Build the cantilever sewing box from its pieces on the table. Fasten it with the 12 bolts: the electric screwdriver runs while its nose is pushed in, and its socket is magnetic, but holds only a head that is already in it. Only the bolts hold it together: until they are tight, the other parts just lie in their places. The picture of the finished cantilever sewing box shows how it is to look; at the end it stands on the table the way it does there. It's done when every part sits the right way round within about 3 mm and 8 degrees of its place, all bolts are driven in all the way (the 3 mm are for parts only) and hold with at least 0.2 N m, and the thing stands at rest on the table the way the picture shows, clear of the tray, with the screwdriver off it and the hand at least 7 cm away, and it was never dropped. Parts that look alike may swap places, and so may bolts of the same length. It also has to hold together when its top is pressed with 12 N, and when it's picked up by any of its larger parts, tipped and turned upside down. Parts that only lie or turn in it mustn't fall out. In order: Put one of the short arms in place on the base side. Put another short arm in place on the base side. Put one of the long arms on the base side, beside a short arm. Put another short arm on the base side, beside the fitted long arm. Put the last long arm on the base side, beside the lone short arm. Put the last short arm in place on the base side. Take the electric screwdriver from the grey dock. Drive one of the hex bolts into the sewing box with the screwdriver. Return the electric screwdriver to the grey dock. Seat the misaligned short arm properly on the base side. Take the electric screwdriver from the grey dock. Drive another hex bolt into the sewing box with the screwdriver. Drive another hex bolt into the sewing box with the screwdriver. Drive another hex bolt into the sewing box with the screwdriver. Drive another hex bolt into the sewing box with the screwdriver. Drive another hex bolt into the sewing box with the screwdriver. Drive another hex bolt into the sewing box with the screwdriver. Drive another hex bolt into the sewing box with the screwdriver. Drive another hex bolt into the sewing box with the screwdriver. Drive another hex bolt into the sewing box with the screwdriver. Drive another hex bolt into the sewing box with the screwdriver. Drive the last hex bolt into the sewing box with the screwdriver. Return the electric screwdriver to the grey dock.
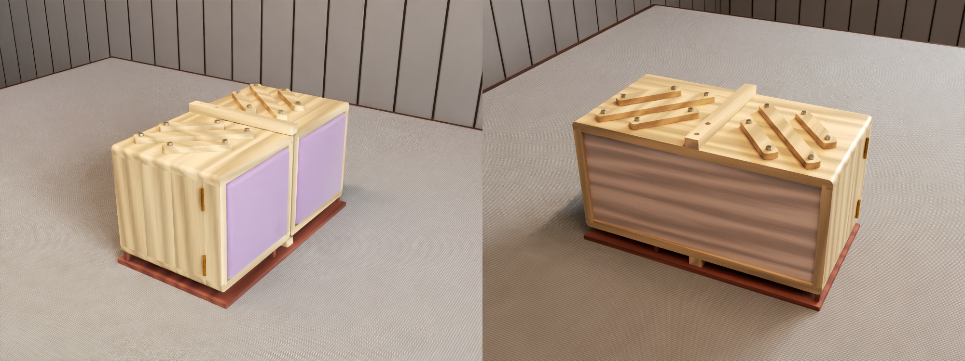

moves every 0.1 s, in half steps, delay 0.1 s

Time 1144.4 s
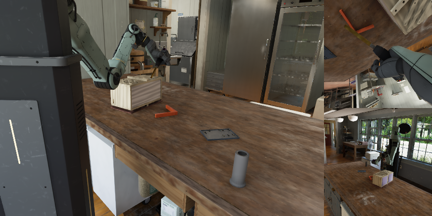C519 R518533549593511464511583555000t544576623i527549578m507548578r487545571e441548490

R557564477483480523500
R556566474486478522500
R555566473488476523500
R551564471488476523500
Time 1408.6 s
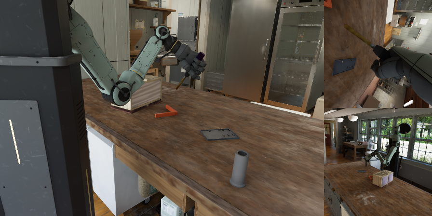C519 R548545491546555430570525567000t544576623i527549578m507548578r486545571e458557463

R552538429508522514500m501508494
R550540427508524514500
R548542426509524513500
R549542425509524513500m500508494
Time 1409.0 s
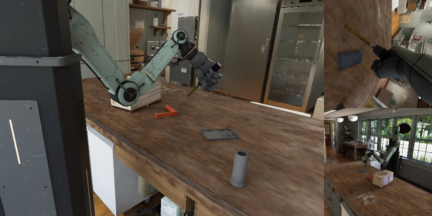C519 R559555475527562426578530554000t544576623i527549578m508548578r487545571e466555457

R548542424510524514500
R545544424511524512500
R543546423511526512500
R541548422513528513500
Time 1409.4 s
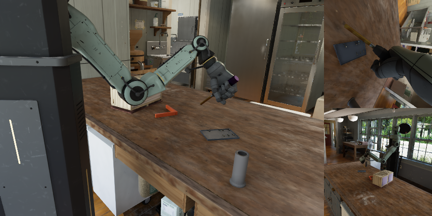C519 R569565458505569428584536540000t544576623i527549578m508548578r487545571e475552451

R540548424513528513500i500507493m499508494
R538550424511528512500
R537552426513528510500
R536552431514528508500
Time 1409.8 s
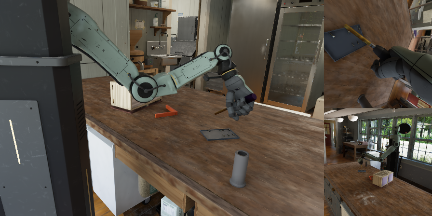C519 R577577441482573435587543523000t544576623i527549578m507548578r487545571e485546443

R535552437514528508500
R529552445514524508500
R524552454511520505500
R515544469509512501500i501507492
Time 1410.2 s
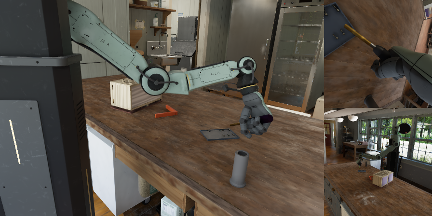C519 R583590427462576447587549508000t544576623i527549578m507548577r487545571e496536436

R506532490506504499500
R502520501
hold
hold
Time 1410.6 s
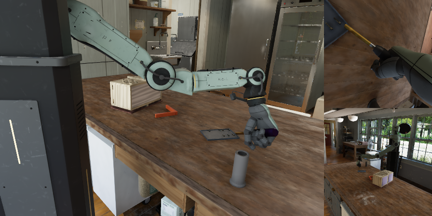C519 R585598423457577452586551504000t544576623i527549578m507548577r487545571e500532433

hold
R500498500502500497500m500508494
hold
hold
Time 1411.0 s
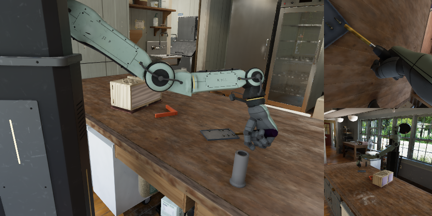C519 R585598423458578453587549505000t544576623i527549578m507548577r487545571e499534433

Ri501507492
hold
R499498502
hold
Rm501508494
hold
Rr499503496
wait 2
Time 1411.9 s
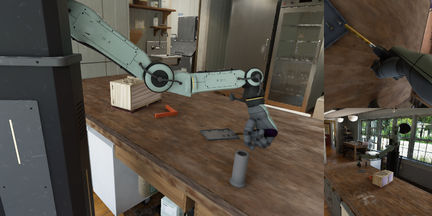C519 R585598423459578453587549505000t544576623i527549578m508548577r486545571e499534433

Rm500508494
hold
Rm499508494
hold
hold
hold
hold
Rr500504496
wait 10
Rr500503496
Rm500508495
hold
hold
hold
hold
hold
Rr500503497
hold
hold
hold
R500500500499500497500
R499504502500498496500m500508494
R497508505500498496500
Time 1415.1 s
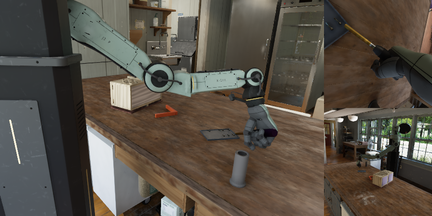C519 R585598423459578452587549505000t544576623i527549578m507548578r487545571e498534433

R497508508501498494500
R499506509
R497504508
R498500511501500498500
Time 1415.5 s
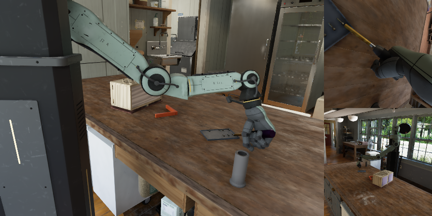C519 R585600424462579452589546506000t544576623i527549578m507548577r487545571e496537433

R496498514
R494498517
R492498524
R492498528
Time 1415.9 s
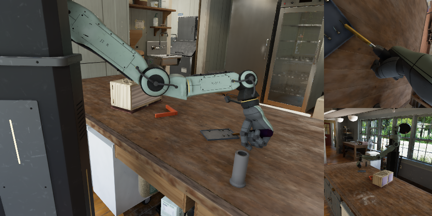C519 R584601427463579452589546506000t544576623i527549578m507548577r487545571e495538435

R491498530
R491498530
R493498531
R493498526
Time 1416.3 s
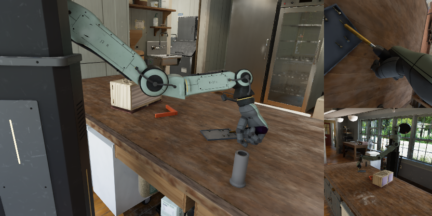C519 R582601434463579452589545506000t544576623i527549578m507548577r487545571e494539438

R495498520
R497498512
R499496502r499503496
R501496494
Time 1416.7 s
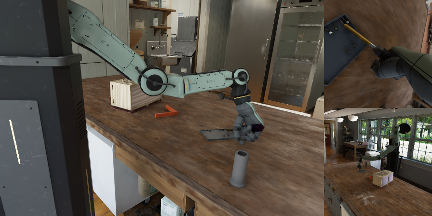C519 R581601438463579452589545506000t544576623i527549578m507548577r487545571e493539440

R501498491
R503500492
R502502497
R500504500m500507494
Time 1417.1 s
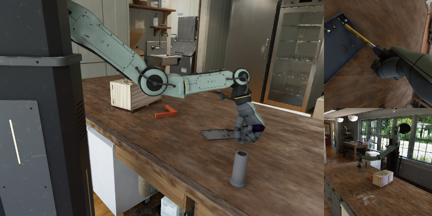C519 R581601437463579452589546506000t544576623i527549578m507548577r486545571e494539439

hold
hold
R500498500r500503497
hold
hold
Rm500508494
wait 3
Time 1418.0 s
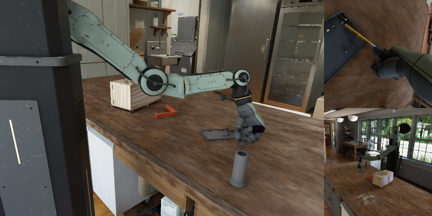C519 R581601437463579452589546506000t544576623i527549578m507548577r486545571e494539439

hold
hold
hold
hold
hold
Rr500503496
Rm500508495
hold
hold
hold
hold
Rr500503497
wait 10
Rm500507494
hold
hold
hold
Rr500503496
hold
hold
hold
hold
hold
R493498500498504499500
R483496501498512499500
R476496501500516500500
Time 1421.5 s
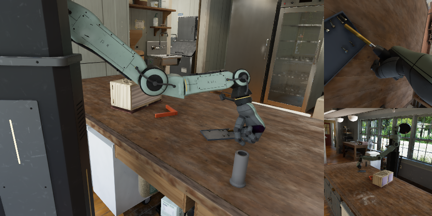C519 R581601437462579452589545505000t544576623i527549578m507548577r487545571e493539439

R476498501500516500500r499503497
R485498502500512500500
R493498503
R498498503m499508495
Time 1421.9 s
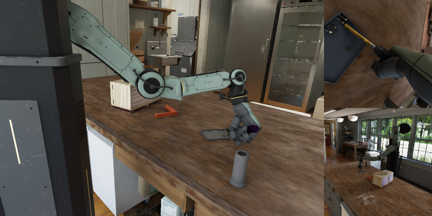C519 R576601437457579456589545495000t544576623i527549578m507548577r486545571e491542440

R498498503
R499498506
R499500506
R500502504m500508494
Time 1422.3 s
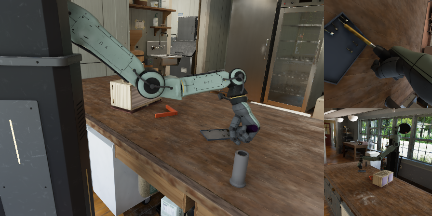C519 R575601438457579457589545495000t544576623i527549578m506548578r486545571e491542440

R498502503
R498502503r500503496
R499504502
R499502502
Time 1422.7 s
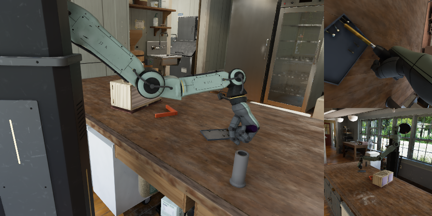C519 R575601439457579457589545495000t544576623i527549578m507548577r486545571e491542440

R499496502
R499494502
R500494500m501508494r500503496
R500492496
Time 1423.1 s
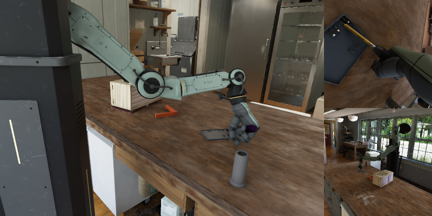C519 R575601439457579457589545495000t544576623i527549578m507548577r486545571e491542440

R501490494
R503490492
R504490490i501507492
R502490489
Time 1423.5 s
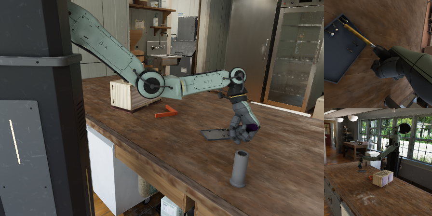C519 R576600438457579457589546495000t544576623i527549578m507548577r487545570e491542440

R501490491
R500494496m499508494r500503497
hold
hold
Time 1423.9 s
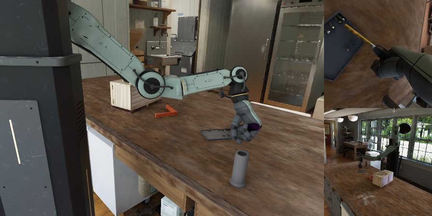C519 R576598436457579457589545495000t544576623i527549578m507548577r487545571e491542439

R500498500
hold
hold
Rm500508495
hold
hold
hold
hold
hold
hold
hold
hold
hold
Rm500508494
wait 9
Rr499503497
hold
hold
hold
hold
hold
hold
hold
Rr500503497
hold
Ri500507492
hold
R499502502503500499500
R500506504
R499510506
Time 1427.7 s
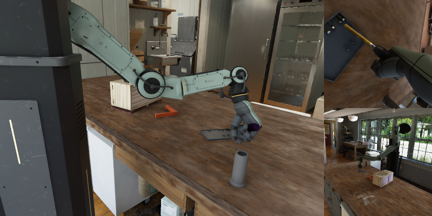C519 R576599436457579457589546495000t544576623i527549578m507548577r486545571e491542439

R497512508r500503496
R498510503
R499504502
hold
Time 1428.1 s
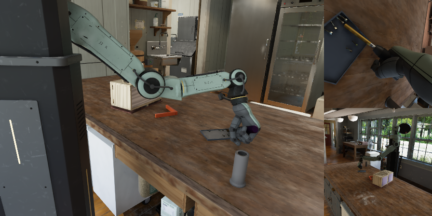C519 R576601437457579457589546495000t544576623i527549578m507548577r487545571e491542439

Ri501507492
R500500500
hold
hold
hold
hold
hold
hold
Ri501507493
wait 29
R499496502498500499500
R498494503497500498500
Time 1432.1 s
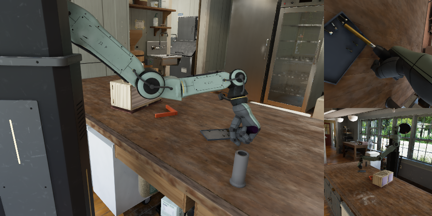C519 R576602438457580458589546495000t544576623i527549578m507548577r487545571e491542439

R500494504
R500496504
R500498504i501507492
R500500504
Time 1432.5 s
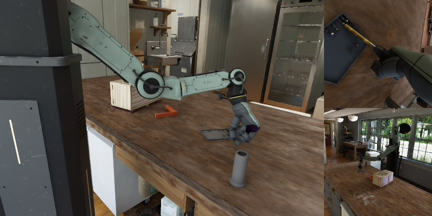C519 R575601438457579457589545495000t544576623i527549578m507548577r487545571e491542440

R499502502
R499504502
R499504502
R499502502
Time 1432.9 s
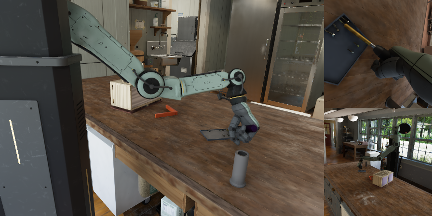C519 R575601439458580457589545495000t544576623i527549578m507548577r487545571e491542440

R499500497
R501498494497498498500
R504496493497496493500
R507496497497494486500
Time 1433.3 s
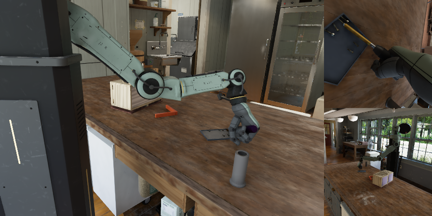C519 R576602438458580457589544496000t544576623i527549578m507548577r487545571e490542440

R507496500498492485500
R505498503498492485500
R504500505499496490500
hold
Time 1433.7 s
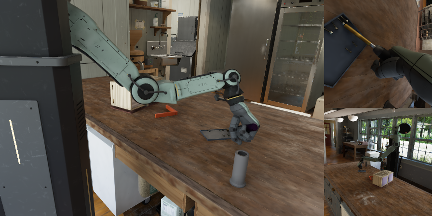C519 R578601438469583454594535500000t544576623i527549578m507548577r487545571e485547439

R499502502
R498502503
R498502503
R499502502498500499500
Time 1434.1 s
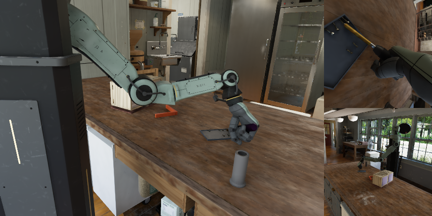C519 R578602439470584455594534501000t544576623i527549578m507548577r487545571e484548439

R501500498
R501498494497498498500
R504498493498496492500
R508500495501494487500
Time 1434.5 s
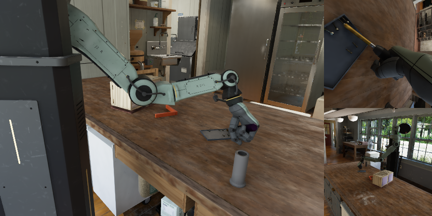C519 R578602438471584454594533501000t544576623i527549578m507548577r487545571e484548439

R507500500501492484500i501507493
R506500501500492486500
R502500504501494491500
R500500504
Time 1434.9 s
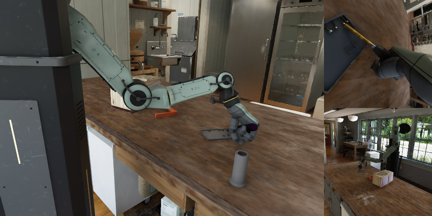C519 R580602438482587454597523506000t544576623i527549578m507548577r487545571e479553437

R500502504
R502502504
R501502503
R498502503
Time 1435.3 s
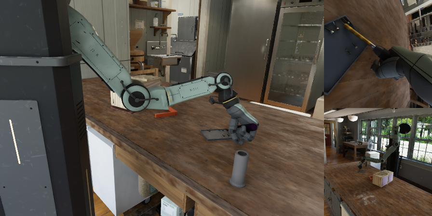C519 R580603439484588455597522508000t544576623i527549578m507548577r487545571e478553437

R498500503
R499496502
R500494500
R498494499
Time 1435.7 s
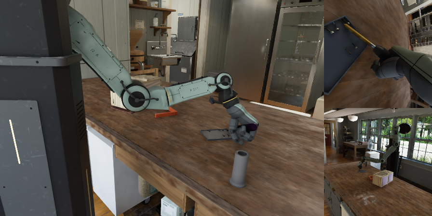C519 R580602439484588455597522508000t544576623i527549578m507548577r487545571e478553437

R500492496
R501490494r500503497
R503488492
R500490493
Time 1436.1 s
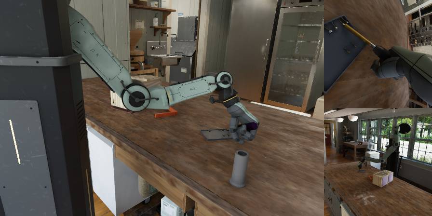C519 R580601438484587454597522508000t544576623i527549578m507548577r487545571e478553437

R500490493
R501492491
R501494494
Ri500507492
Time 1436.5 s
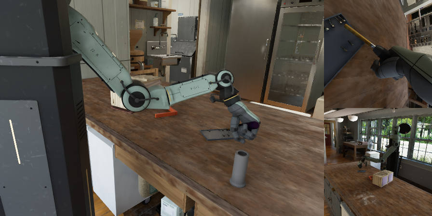C519 R580600436484587454597522508000t544576623i527549578m507548577r487545571e479553437

hold
hold
hold
hold
hold
hold
Ri501507492
hold
hold
hold
hold
hold
hold
hold
Rr499503496
hold
hold
hold
hold
Ri501507492
hold
hold
Rr500503497
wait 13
Rr500503496
hold
hold
R499500502
R500504504503500499500
R499510506504498498500
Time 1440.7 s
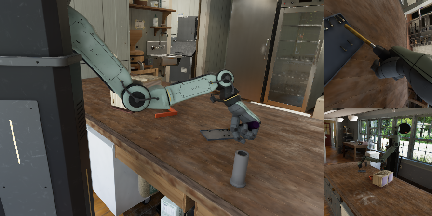C519 R581600436484587454597522507000t544576623i527549578m507548577r487545571e479553436

R501512506503498495500r500503497
R501512506502498497500
R501508503
hold
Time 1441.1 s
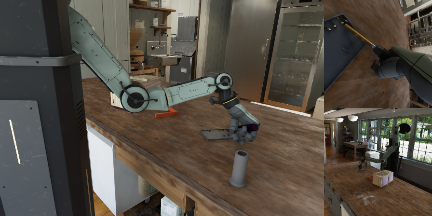C519 R581603437486588455598520509000t544576623i527549578m507548577r487545571e478554436

hold
R498500499
hold
hold
hold
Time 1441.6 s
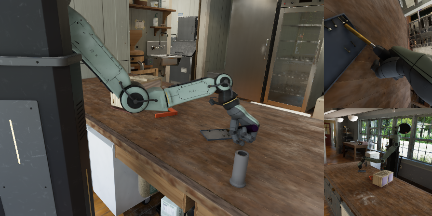C519 R581603437486589456598520509000t544576623i527549578m507548577r487545571e477554436

hold
hold
hold
Rr500503496
hold
hold
hold
hold
hold
hold
hold
hold
hold
Rr499503496
hold
hold
hold
hold
hold
hold
Rr500503496
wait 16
Rr500503496
hold
hold
hold
hold
R500498500
R499494502498500499500
R498492503497500498500
Rr500503497
R501496503
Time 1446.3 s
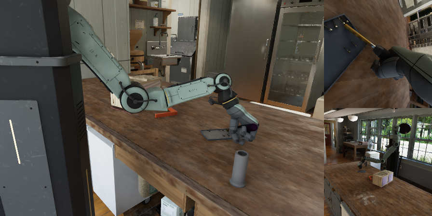C519 R581602438487588454598520509000t544576623i527549578m507548577r487545571e477554436

R500496504
R500498504500500500500
R498502503
R499502502i501507493
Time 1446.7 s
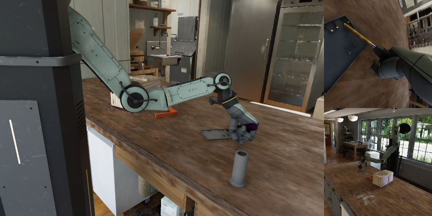C519 R581602438487588454598520509000t544576623i527549578m507548577r487545571e477554437

R499502502
hold
R499498497499500502500
R500496493498502503500
